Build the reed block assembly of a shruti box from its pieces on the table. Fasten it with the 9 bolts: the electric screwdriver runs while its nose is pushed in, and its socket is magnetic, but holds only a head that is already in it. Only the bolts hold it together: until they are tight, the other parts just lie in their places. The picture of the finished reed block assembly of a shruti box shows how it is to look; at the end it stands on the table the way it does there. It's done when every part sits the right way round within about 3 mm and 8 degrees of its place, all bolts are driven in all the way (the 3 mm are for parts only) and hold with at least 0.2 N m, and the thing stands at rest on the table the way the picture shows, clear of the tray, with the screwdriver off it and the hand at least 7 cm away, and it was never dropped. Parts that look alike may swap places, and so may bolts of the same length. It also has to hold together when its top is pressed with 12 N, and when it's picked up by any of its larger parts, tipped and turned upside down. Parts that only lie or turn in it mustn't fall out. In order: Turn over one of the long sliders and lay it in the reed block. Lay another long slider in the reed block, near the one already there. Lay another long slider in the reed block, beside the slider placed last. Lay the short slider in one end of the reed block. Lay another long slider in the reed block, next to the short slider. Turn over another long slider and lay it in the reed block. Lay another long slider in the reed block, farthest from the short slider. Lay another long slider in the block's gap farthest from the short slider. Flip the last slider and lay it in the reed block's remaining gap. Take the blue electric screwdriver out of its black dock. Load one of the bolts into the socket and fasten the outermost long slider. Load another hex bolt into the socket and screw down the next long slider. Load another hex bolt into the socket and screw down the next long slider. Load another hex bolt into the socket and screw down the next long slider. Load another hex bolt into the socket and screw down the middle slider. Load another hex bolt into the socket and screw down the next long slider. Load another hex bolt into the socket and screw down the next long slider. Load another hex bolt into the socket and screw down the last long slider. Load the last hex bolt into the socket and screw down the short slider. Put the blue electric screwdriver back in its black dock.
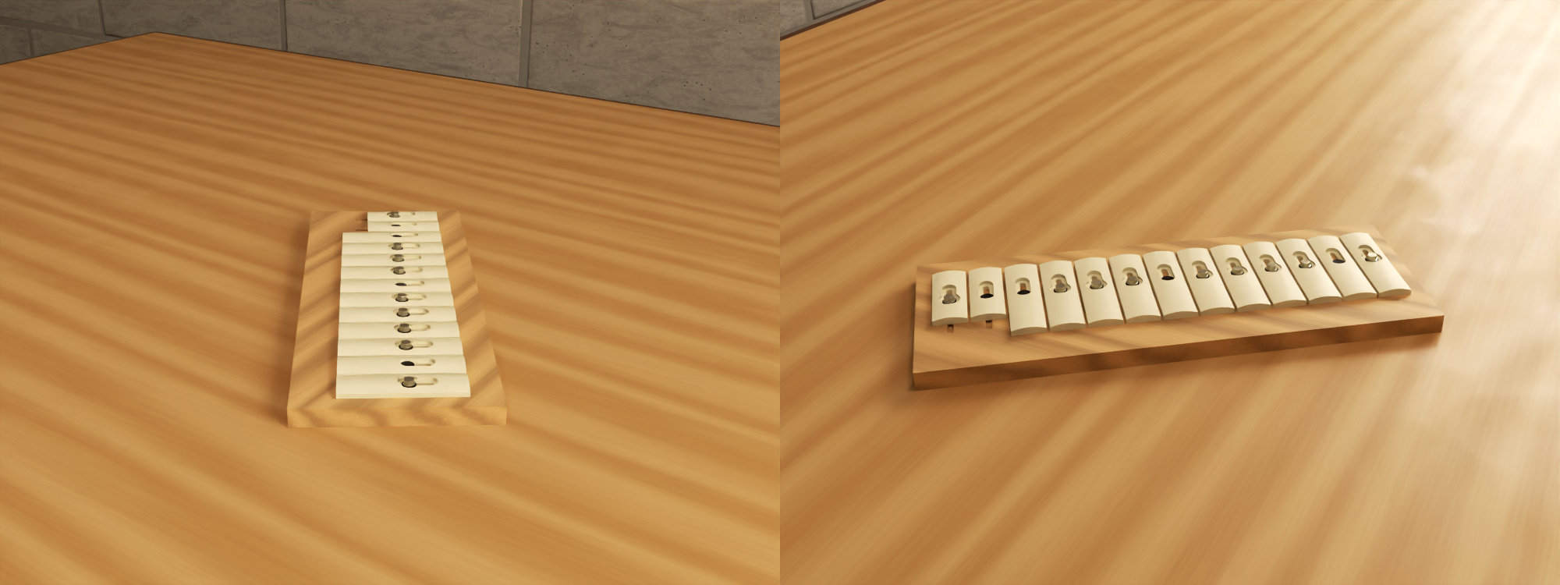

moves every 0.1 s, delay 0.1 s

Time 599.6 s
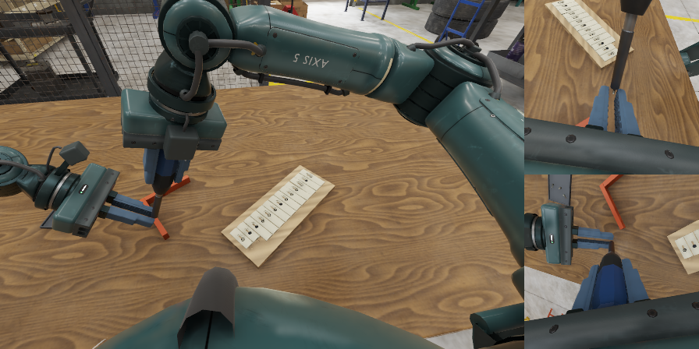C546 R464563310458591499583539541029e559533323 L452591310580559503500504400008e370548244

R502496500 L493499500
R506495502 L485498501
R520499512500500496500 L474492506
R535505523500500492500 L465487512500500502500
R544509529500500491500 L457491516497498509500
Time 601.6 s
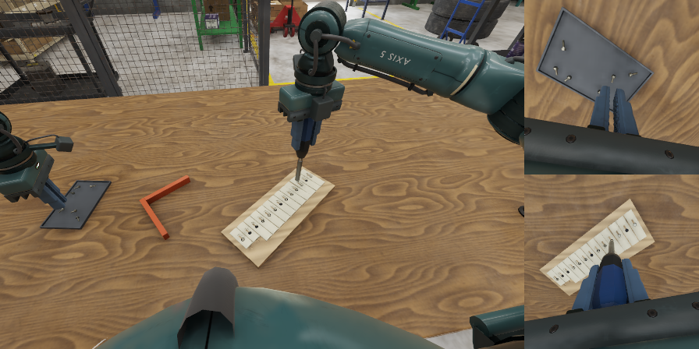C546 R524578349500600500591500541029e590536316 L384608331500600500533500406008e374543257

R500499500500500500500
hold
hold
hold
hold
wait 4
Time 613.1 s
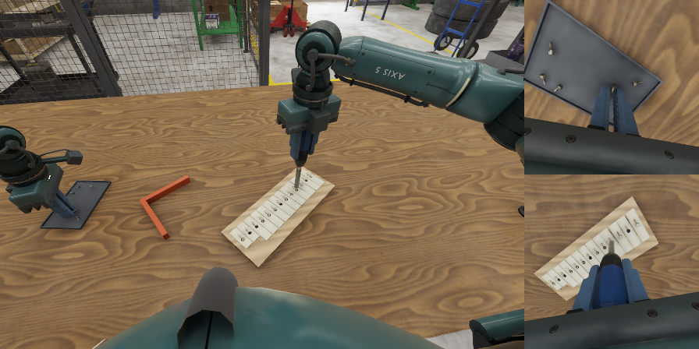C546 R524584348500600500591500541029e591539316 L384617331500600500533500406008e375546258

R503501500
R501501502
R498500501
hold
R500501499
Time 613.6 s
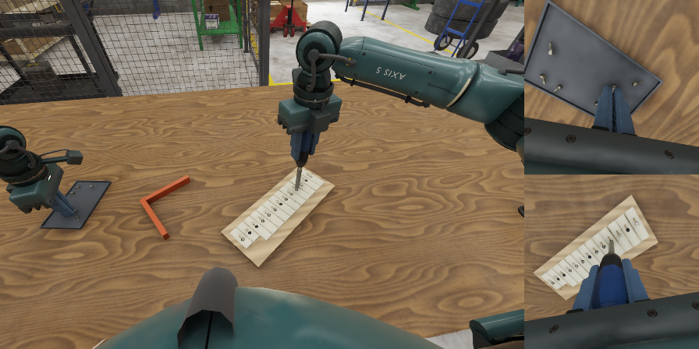C546 R524584348501600500591500541029e591539316 L384617331500600500533500406002e375546258

R502501500 L500498500
R501501503 L500495500
R499501502 L500489500
R498501498 L500485500
R499499496 L500486500
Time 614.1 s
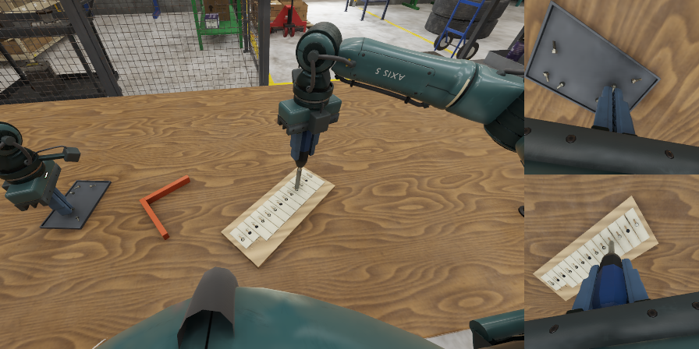C546 R524585348501600500591500541029e591539316 L384613331500600500533500406002e374545257

R501499499 L500492500e499493500
R501500501e501497500 L500497500
R500500502
R499499501 L500499500
hold
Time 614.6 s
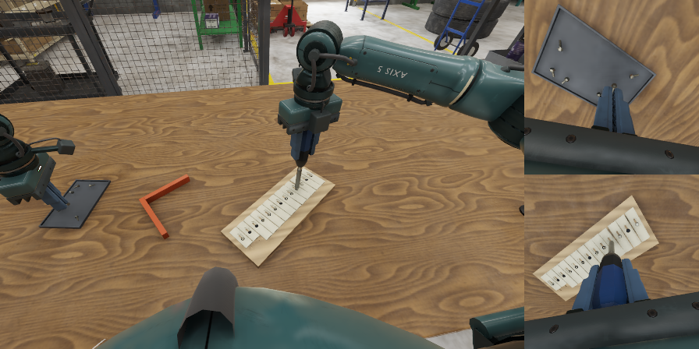C546 R524584348500600500591500541029e591538316 L384610331500600500533500406002e374542257

hold
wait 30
R501499501 L503496499
R501500502 L509488497500501498500
R501500502 L520484494500503493500
R500501501 L534485489501505486500
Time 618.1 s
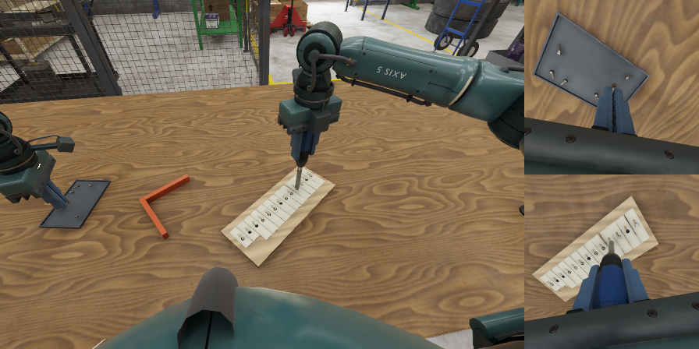C546 R524585348500600499591500541029e591538315 L390605329507600500530498405002e374541256

L544489485501506481500
R499501500 L547492484501506480500
L548494484502507480500
R498501499 L548495484502507480500
R498501498 L548495483503506480500
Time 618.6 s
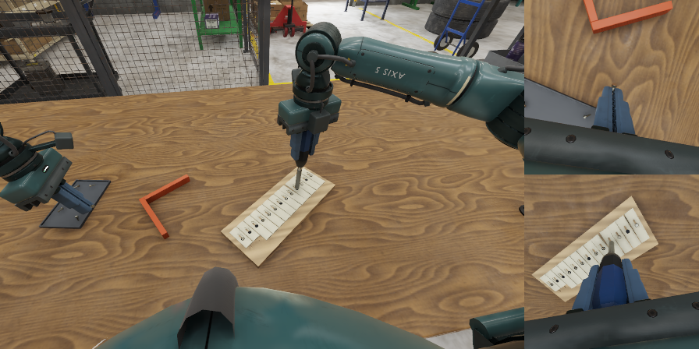C546 R524585348501600500591499541029e591538316 L415601321541591501517493402002e371543249

R498501498 L548494483503506480500
L548494483504506480500
R499500500 L548493484504506479500
R500500501 L548492483504505479500
L547490484505505480500
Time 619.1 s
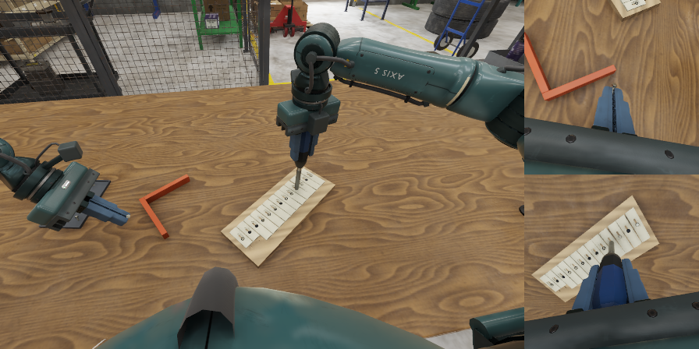C546 R524585348501600500591499541029e591538316 L441597312571570501505497400002e370547244

R501500502 L538491487505504484500
R502500502 L524494492503502489500
L512497496501501494500
R500501500 L505499498
hold
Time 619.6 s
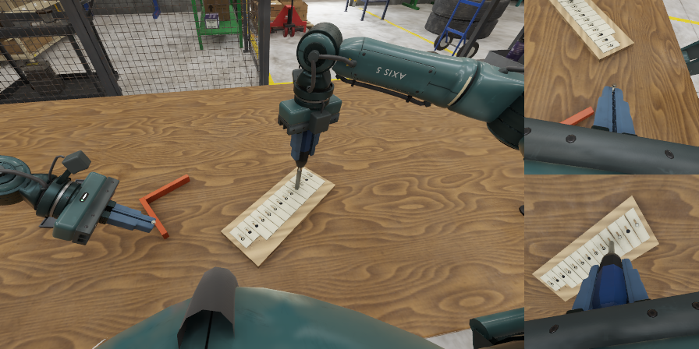C546 R524585348500600499591500541029e591538316 L450595309580559502502500400002e370550243

R499501499
hold
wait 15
R500502500
R500503500
R500504500
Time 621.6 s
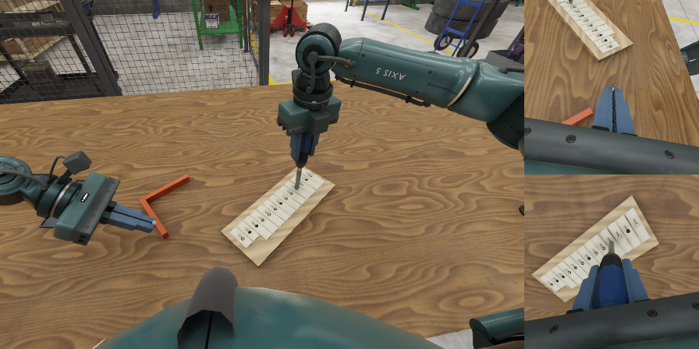C546 R524585348501600500591499541029e591538316 L450595309580559502502500400002e370550243

R500504500
R500504500
hold
R500504500
hold
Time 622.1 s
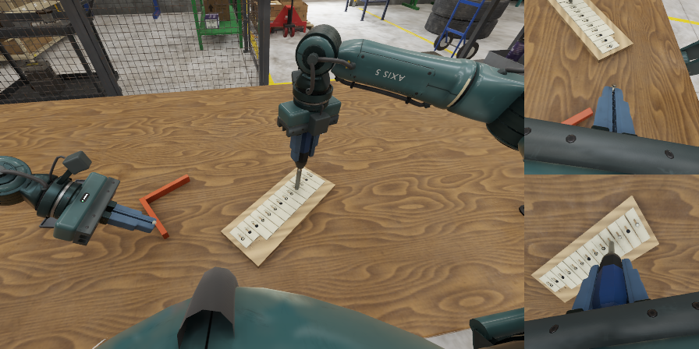C546 R524585348501600500591499541029e591538316 L450595309580559502502500400002e370550243

hold
hold
hold
hold
R500504500
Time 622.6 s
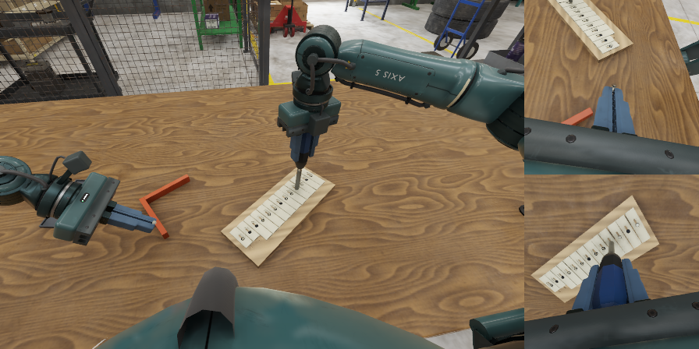C546 R524585348501600500591499541029e591538316 L450595309580559502502500400002e370550243

hold
hold
R500504500
hold
hold
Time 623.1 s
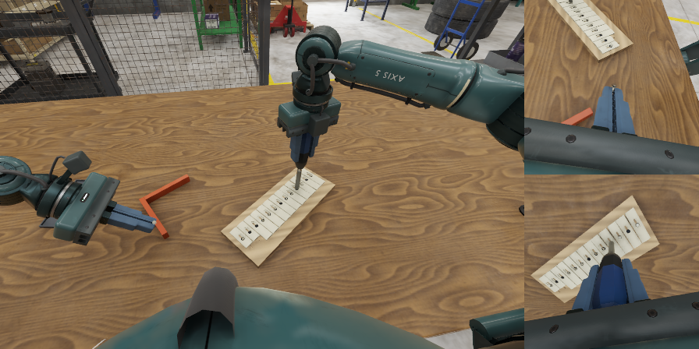C546 R524586348501600500591499541029e591538316 L450595309580559502502500400002e370550243

hold
hold
hold
hold
hold
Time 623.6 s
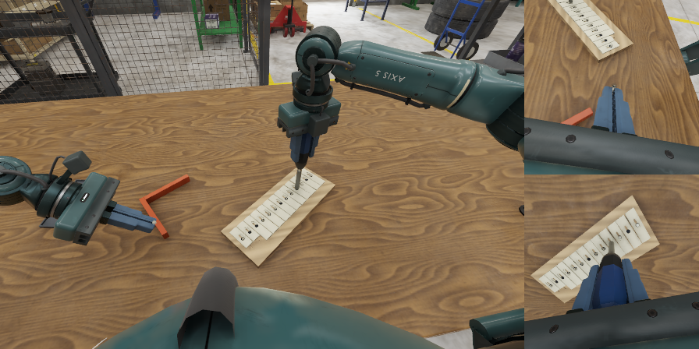C546 R524586348501600500591500541029e592538316 L450595309580559502502500400002e370550243

hold
hold
hold
hold
hold
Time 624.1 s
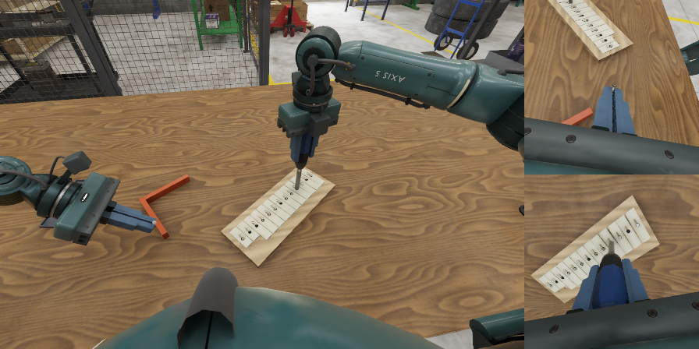C546 R524586348501600500591500541029e592538316 L450595309580559502502500400002e370550243

hold
hold
hold
hold
hold
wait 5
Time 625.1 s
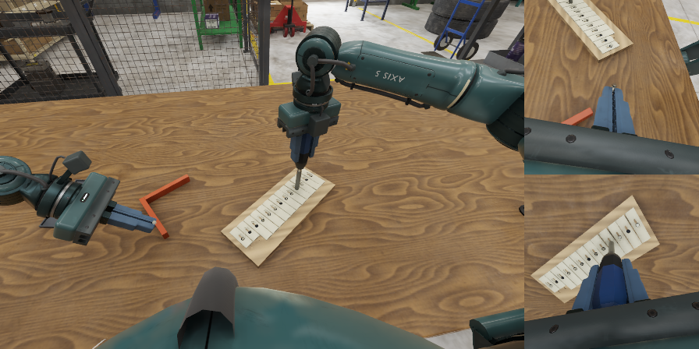C546 R524586348501600500591500541029e592538316 L450595309580559502502500400002e370550243

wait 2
R500504500
hold
R500504501
R500504501
hold
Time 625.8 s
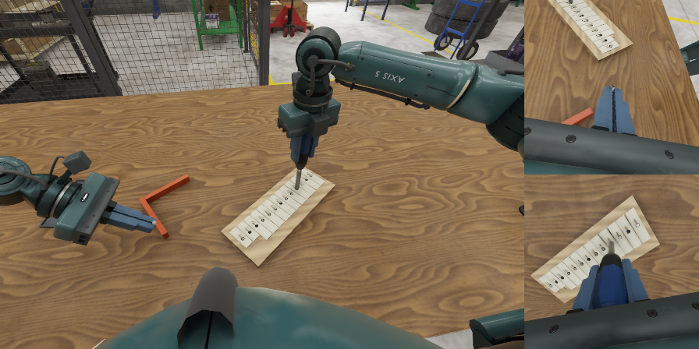C546 R524586348501600499591500541029e591539316 L450595309580559502502500400002e370550243

hold
R500504500
hold
R500504500
R500505500
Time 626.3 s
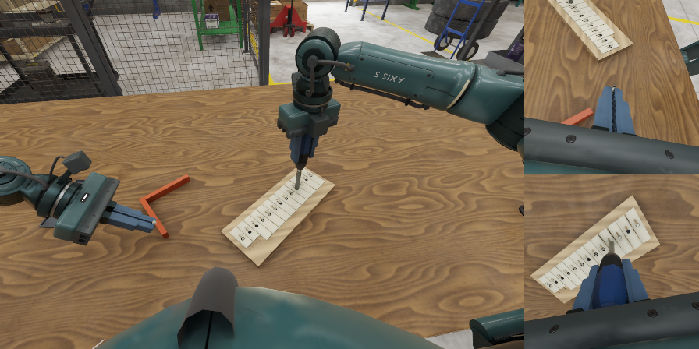C546 R524586348501600500591500541029e591539316 L450595309580559502502500400002e370550243

hold
hold
hold
hold
hold
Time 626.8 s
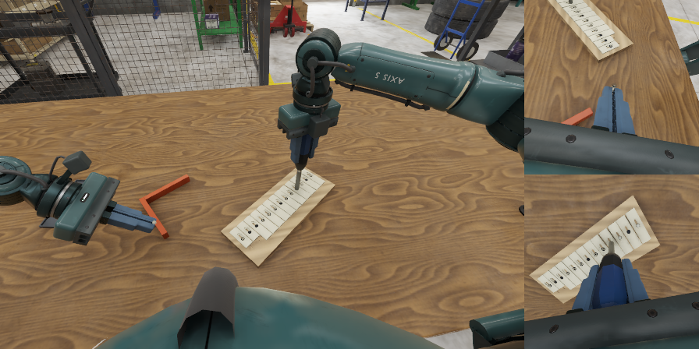C546 R524587348501600500591500541029e592539316 L450595309580559502502500400002e370550243

hold
hold
hold
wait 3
R500502501
R500499501
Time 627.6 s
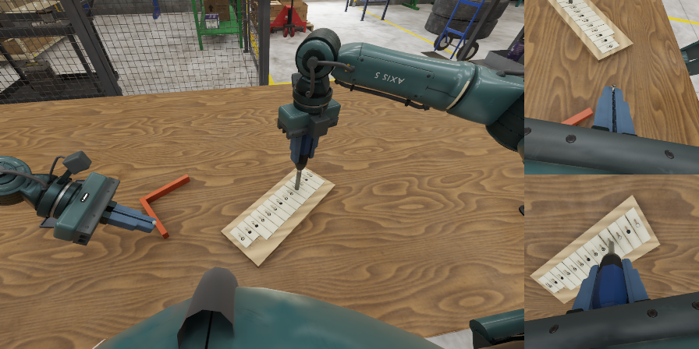C546 R524586348501600500591500541029e592539316 L450595309580559502502500400002e370550243

R502498501499500502500
R506499503498500506500
R510499504496500511500
R514500506494500514500
R516502508493501516500
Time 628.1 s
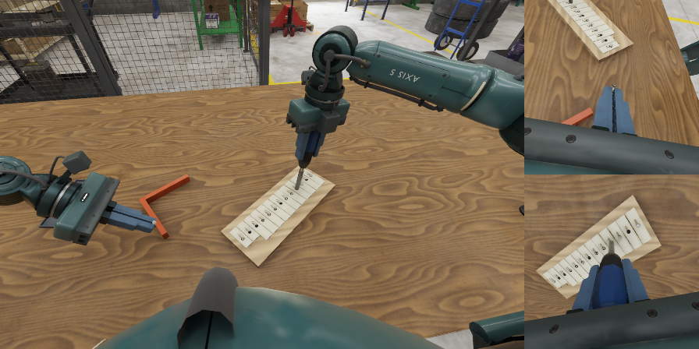C546 R529586350483598492589519541029e598541312 L450595309580559502502500400002e370550243

R517503508493501516500
R516504507494500515500
R513503506496500513500
R511501505497500509500
R509496504498500506500
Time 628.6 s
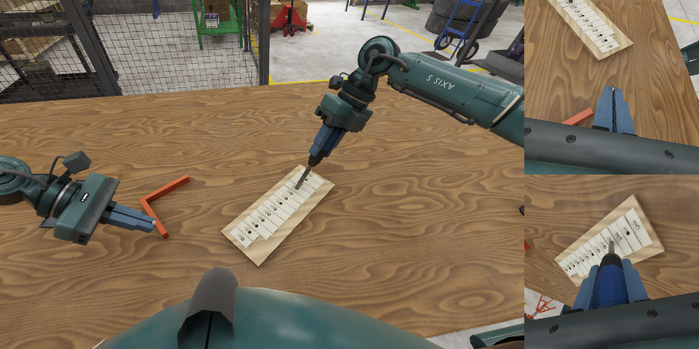C546 R535588353461590483582543537029e606546306 L450595309580560502502500400002e370550243

R506495502498500504500
R504495501
hold
R500498500
hold
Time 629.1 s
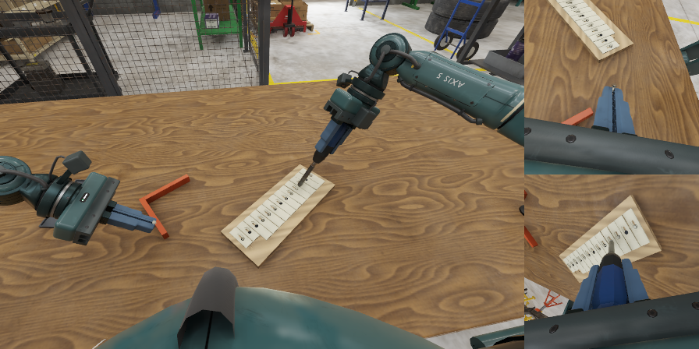C546 R537586354458589481581546537029e607546305 L450595309580559502502500400002e370550243

R500499500
hold
R500499500500500501500
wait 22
R500498500
R495491497
R489480493501500500500
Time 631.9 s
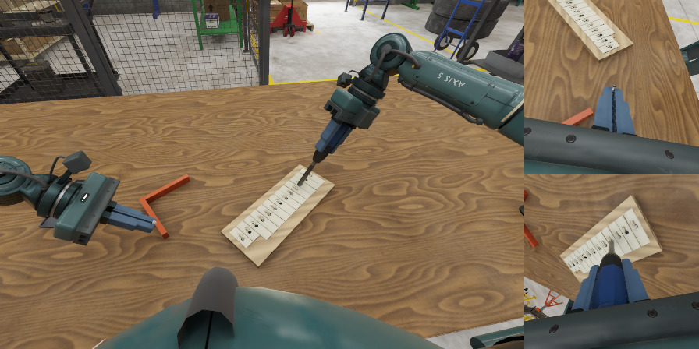C546 R537585353457588481580547537029e607546305 L450595309580560502502500400002e370550243

R482469489502500500500
R478462487502501500500e495484505
R472461484502501500500
R468465481503501500500
R464475478503500500500
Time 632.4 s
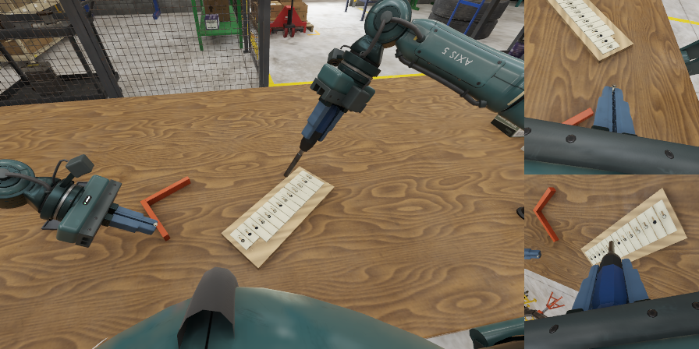C546 R522567344457589487581544538029e604541308 L450597309580559502502500400002e370550243

R461480476503500500500
R459487474502500500500e482491512
R458491474502501500500
R458495474502501500500
R458498475503501501500
